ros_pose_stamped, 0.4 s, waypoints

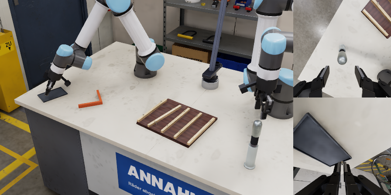R 606 -721 56, 29 -39 -87, 83 56 2, 6. L 540 418 292, 0 0 -100, -83 -56 0, 62. Camera 1658 630 1026, -71 -46 -54, -54 84 -2
right_pose: {position: {x: 0.6063, y: -0.7208, z: 0.0555}, orientation: {x: 0.455, y: 0.854, z: -0.108, w: 0.226}}
right_gripper: {position: 0.0065}
left_pose: {position: {x: 0.5396, y: 0.4176, z: 0.2918}, orientation: {x: 0.884, y: -0.467, z: -0.001, w: 0.002}}
left_gripper: {position: 0.0621}

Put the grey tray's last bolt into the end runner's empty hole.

right_pose: {position: {x: 0.5992, y: -0.5821, z: 0.0920}, orientation: {x: 0.518, y: 0.847, z: -0.018, w: 0.119}}
right_gripper: {position: 0.0063}
